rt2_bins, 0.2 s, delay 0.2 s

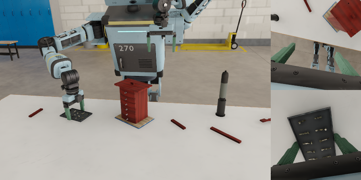R 488 -256 12, 0 0 -100, -96 29 0, 96. L 356 190 334, 0 0 -100, 0 -100 0, 110. Base. Camera 1452 287 575, -90 -20 -38, -20 98 -4

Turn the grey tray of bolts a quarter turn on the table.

0 128 128 134 128 128 139 56 128 128 128 128 128 128 0 128 128 128
